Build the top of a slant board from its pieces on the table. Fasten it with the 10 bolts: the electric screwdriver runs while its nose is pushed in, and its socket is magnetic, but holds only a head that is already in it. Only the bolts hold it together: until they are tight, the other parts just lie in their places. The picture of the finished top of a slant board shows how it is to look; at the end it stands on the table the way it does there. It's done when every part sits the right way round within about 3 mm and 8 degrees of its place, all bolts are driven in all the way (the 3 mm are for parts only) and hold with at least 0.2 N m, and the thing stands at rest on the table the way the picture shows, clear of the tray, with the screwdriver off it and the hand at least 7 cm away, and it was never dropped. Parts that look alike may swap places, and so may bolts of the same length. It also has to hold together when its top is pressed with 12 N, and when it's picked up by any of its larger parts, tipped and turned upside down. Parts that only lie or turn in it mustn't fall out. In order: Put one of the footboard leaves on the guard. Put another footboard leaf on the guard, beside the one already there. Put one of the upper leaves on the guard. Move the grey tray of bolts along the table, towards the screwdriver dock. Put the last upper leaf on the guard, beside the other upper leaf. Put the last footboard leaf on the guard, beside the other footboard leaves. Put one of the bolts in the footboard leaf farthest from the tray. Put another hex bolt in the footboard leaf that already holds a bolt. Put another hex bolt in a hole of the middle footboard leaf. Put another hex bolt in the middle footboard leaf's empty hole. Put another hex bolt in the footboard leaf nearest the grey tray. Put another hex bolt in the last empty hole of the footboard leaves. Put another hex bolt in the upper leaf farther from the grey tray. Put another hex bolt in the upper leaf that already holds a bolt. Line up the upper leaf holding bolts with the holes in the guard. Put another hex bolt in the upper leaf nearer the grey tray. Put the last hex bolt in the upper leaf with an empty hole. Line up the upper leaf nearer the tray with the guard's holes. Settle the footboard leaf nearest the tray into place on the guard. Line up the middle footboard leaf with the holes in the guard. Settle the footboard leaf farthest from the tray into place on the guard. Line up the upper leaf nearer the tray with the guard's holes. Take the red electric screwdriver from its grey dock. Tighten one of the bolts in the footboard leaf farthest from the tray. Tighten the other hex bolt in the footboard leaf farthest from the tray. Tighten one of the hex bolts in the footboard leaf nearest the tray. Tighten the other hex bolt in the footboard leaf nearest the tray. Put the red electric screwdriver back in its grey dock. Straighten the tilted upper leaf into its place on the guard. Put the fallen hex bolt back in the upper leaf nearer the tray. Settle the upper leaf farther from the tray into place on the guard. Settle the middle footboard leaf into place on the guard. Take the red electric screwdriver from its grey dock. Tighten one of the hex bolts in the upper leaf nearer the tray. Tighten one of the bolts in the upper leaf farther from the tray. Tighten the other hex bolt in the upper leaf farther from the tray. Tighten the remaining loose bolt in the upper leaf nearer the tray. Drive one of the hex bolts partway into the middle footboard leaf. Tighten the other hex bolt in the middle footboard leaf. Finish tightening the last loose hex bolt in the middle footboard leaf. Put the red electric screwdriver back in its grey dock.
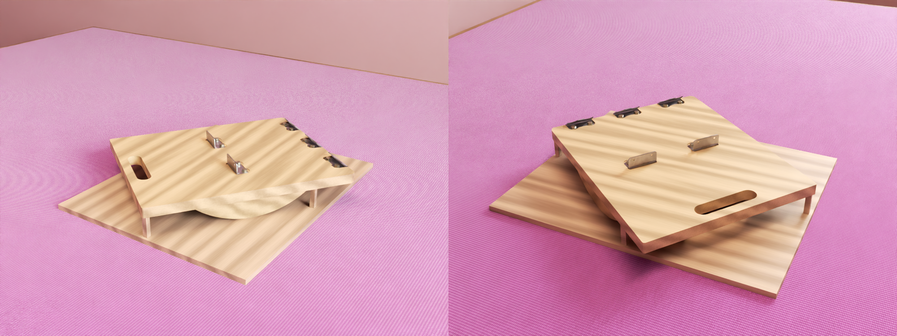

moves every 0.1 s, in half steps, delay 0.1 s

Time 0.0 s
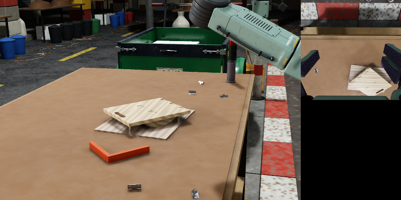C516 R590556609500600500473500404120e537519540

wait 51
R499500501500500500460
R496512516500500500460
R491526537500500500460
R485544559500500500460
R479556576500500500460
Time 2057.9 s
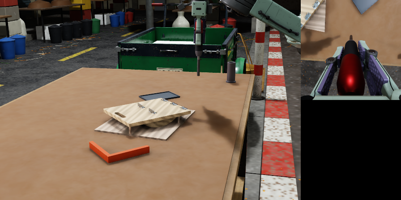C516 R545557658499600500522500598029e564513572

R548494578500522500500e469512572
R550498580500522500500e466524577
R550498583501520499500
R551496587501520499500
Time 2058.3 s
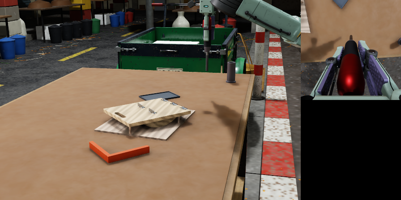C516 R556556676499600500537500593029e559515587

R554492587500522500500
R555494588501522501500
R555494588501522501500
R553494586500520500500
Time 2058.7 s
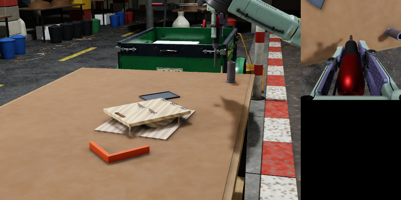C516 R567556694500600500551500586029e558513606

R550492588501520499500
R548494590503520500500
R553496588501518501500e526508592
R561498583500514500500
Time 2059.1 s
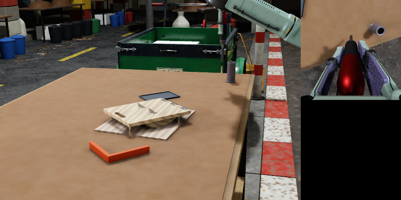C516 R578555713500600500563500578029e561513626

R570502574500508500500
R570504566503504500500
R555502547
R534498529
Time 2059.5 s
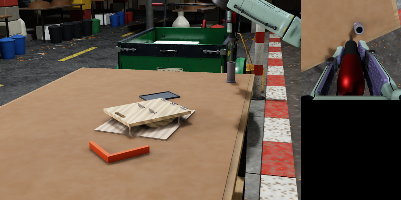C516 R592555729500600499569501573029e569514644

R514496511
R506498503500500500500
R500498500
hold
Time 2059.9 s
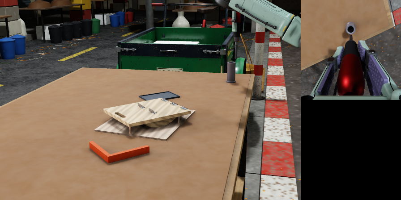C516 R596555733500600500569500573029e571514648

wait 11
R493502507
R480510517
R477518520
R484522515
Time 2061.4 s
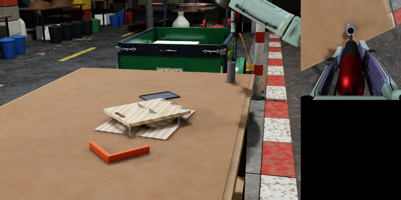C516 R594556734500600500569500573029e572515649

R493524507
R499526501
R499530499
R500534500
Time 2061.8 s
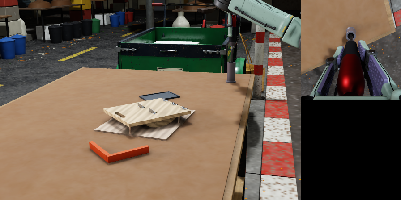C516 R592562736500600500569500573029e571517650

R501546501
R503560503
R501560501
R500546500
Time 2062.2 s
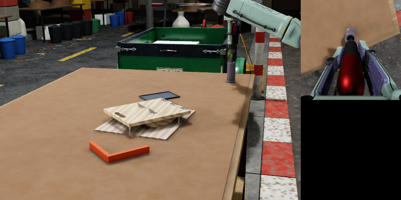C516 R592572736500600500569500573029e569522650

R499530499
R500522497
R500516497
R501516499
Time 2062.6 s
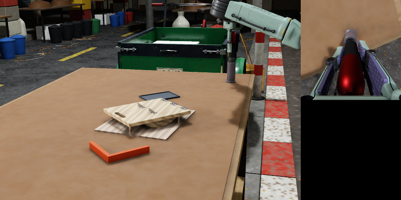C516 R592580736500600500569500573029e567525650

R500510500
hold
hold
hold
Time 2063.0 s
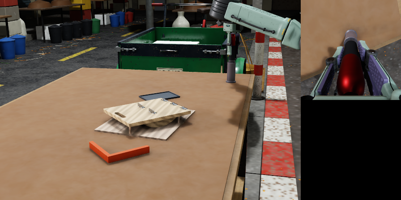C516 R592582736500600500569500573029e566526650

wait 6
R503502500500500500525
hold
R500500500
hold
